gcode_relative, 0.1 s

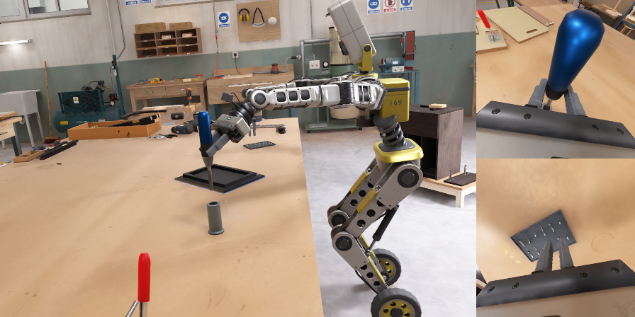R 568 -287 72, 0 -1 -100, 96 27 0, 13. L 575 737 247, 65 54 -54, 64 -77 0, 35. Base. Camera 317 1846 521, 15 -95 -26, -99 -13 -8

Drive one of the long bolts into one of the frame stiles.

T1 G91 G1 X0.1 Y0.8 Z-5.9 A-0.2 B-0.2 C4.5 S13.2
T2 G91 G1 X0.0 Y0.0 Z0.0 A0.0 B0.0 C0.0 S24.5
